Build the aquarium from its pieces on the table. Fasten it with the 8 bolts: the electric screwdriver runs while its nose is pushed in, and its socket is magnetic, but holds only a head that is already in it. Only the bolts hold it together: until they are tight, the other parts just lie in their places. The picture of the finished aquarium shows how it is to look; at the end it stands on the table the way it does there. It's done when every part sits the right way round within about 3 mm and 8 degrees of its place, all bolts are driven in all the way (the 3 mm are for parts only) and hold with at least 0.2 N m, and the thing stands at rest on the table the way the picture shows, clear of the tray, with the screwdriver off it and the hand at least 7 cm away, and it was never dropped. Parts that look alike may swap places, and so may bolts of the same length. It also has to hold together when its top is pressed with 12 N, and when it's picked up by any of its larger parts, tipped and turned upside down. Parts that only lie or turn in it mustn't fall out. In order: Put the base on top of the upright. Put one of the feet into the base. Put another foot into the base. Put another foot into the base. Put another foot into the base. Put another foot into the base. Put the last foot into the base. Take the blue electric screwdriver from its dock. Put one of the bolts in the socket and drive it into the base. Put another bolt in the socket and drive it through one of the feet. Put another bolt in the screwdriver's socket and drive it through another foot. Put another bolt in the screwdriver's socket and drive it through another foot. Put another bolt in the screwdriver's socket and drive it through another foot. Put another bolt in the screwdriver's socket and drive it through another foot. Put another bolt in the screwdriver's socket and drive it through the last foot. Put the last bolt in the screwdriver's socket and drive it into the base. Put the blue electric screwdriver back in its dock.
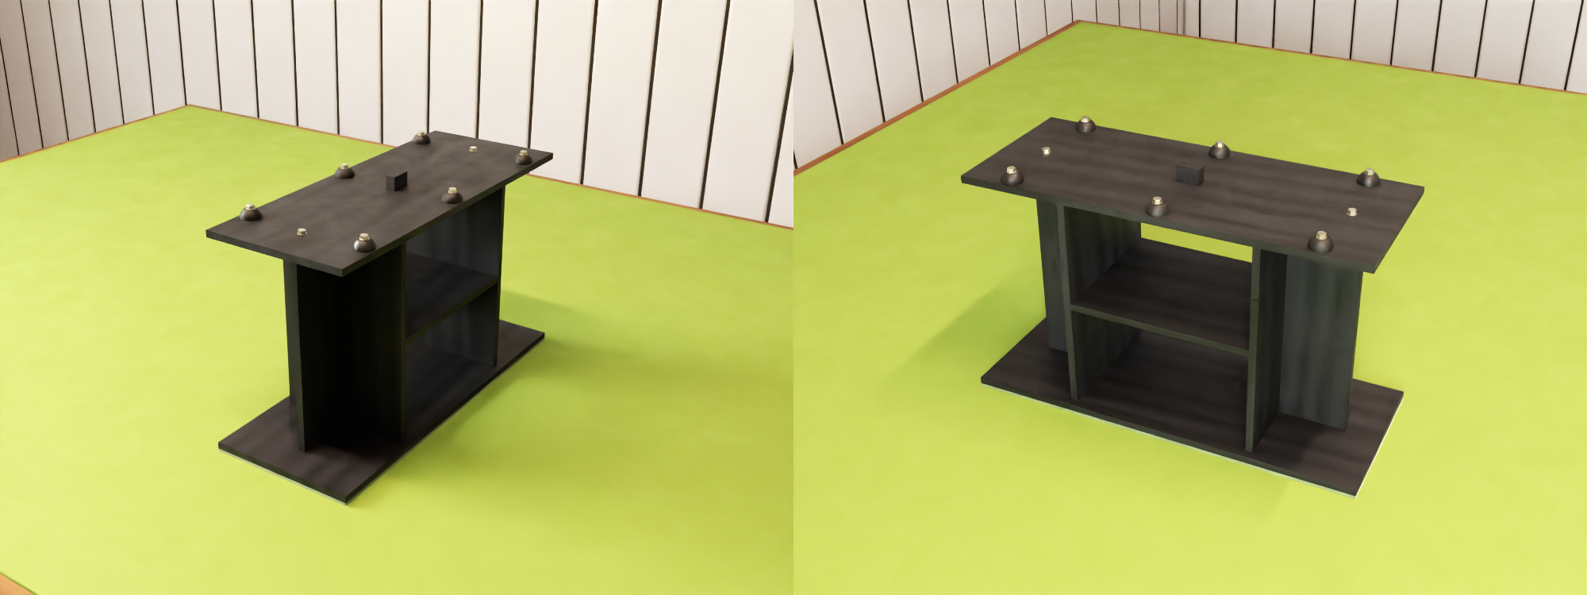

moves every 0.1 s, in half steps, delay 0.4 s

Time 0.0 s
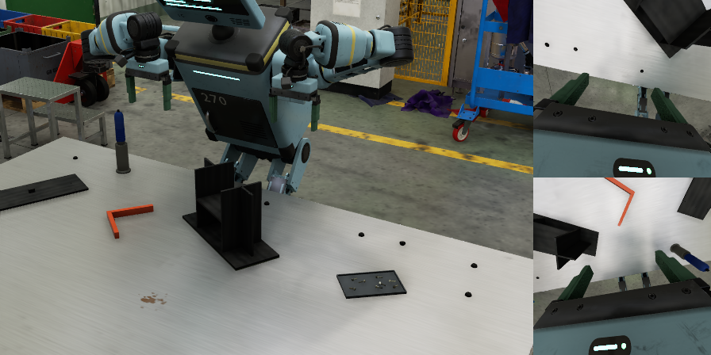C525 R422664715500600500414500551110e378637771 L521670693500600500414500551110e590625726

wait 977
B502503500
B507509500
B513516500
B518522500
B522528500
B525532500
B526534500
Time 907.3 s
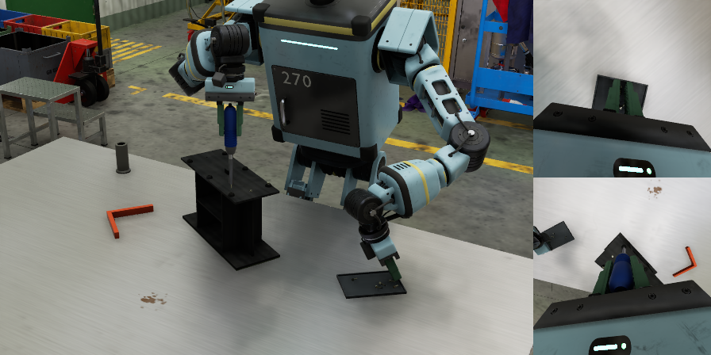C525 R481654637500599486400500502029e453638706 L581737615543590506514500401009e623665646

hold
hold
hold
hold
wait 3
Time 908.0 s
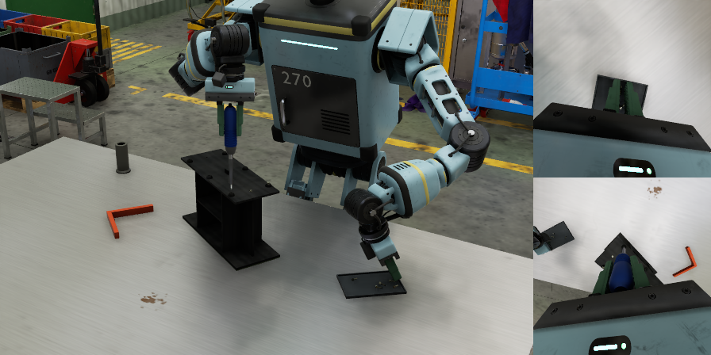C525 R481654637500599486400500502029e453638706 L581737615543590506514500401009e623665646

hold
hold
hold
hold
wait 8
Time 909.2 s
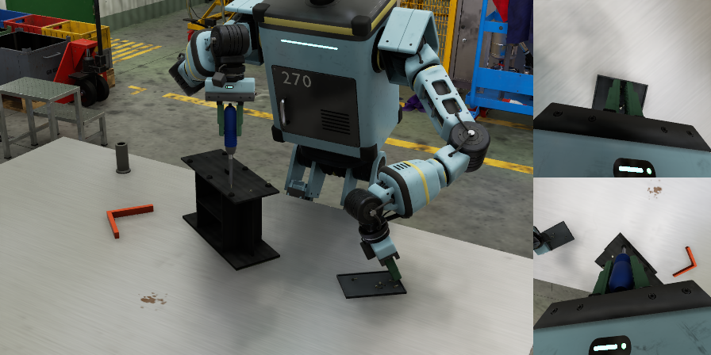C525 R481654637500599486400500502029e453638706 L581737615543590506514500401009e623665646

hold
hold
hold
hold
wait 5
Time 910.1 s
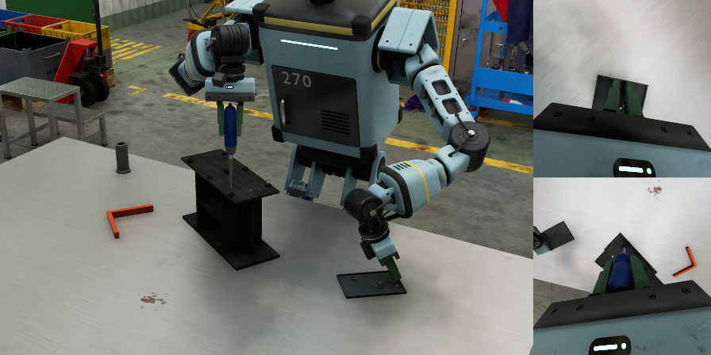C525 R481654637500599486400500502029e453638706 L581737615543590506514500401009e623665646

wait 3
R500500500
hold
R500502500
hold
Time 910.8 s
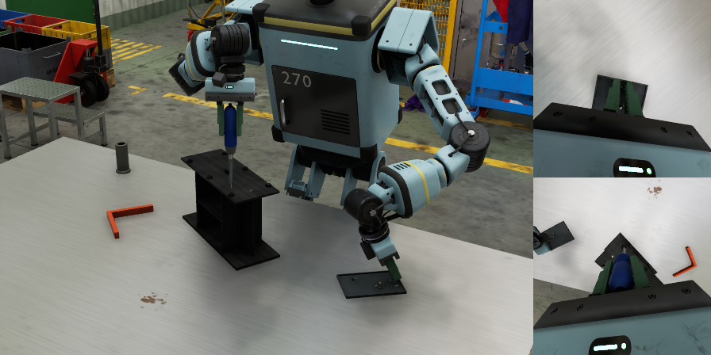C525 R481655637500599486400500502029e453638706 L581737615543590506514500401009e623665646

hold
R500500502
R500502502
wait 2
R500500500
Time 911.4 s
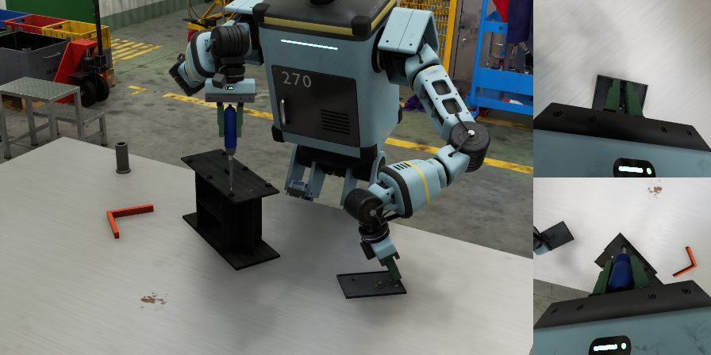C525 R481655637500599487400500502029e453638706 L581737615543590506514500401009e623665646

hold
R500502500
hold
R500500500
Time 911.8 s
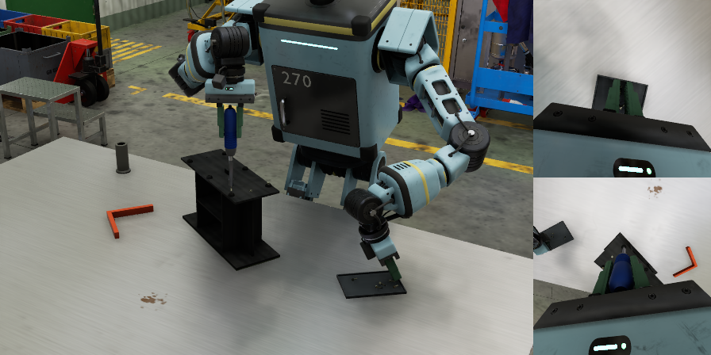C525 R481656637500599487400500502029e453639706 L581737615543590506514500401009e623665646

R500500500
hold
R500500500
R500500500
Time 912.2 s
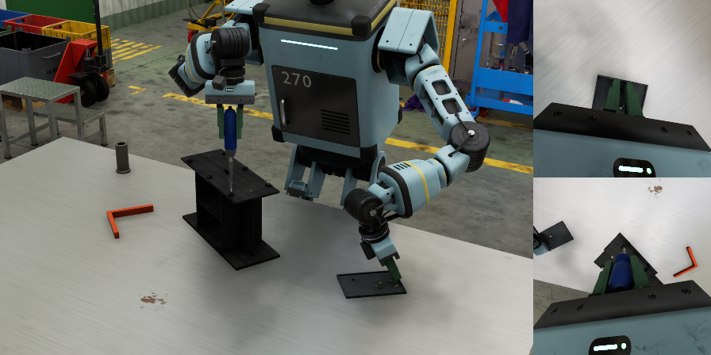C525 R481656637500599487400500502029e453639706 L581737615543590506514500401009e623665646

R500502500
hold
hold
R500500502
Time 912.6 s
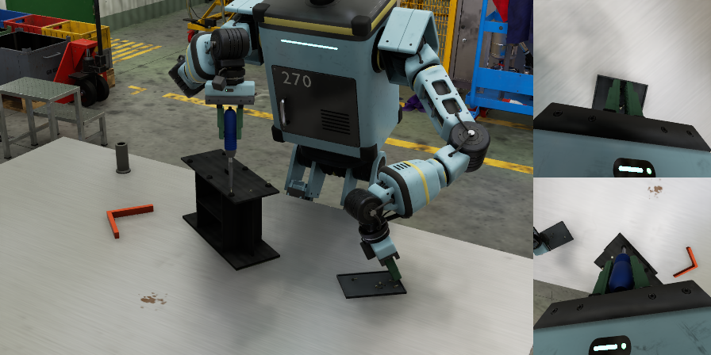C525 R481657637500599487400500502029e453639706 L581737615543590506514500401009e623665646

hold
R500502500
hold
hold
R500500500
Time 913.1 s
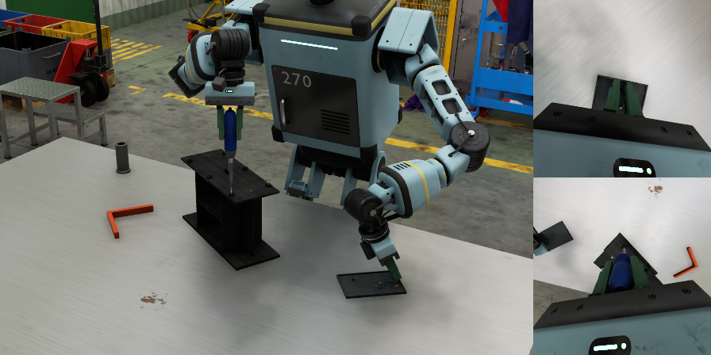C525 R481657637500599487400500502029e453639707 L581737615543590506514500401009e623665646

hold
R500502500
hold
hold
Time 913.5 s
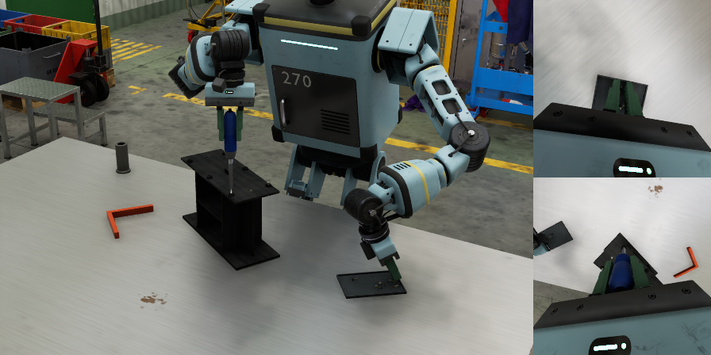C525 R481658637500599487400500502029e453640707 L581737615543590506514500401009e623665646

R500500502
R500502502
hold
hold
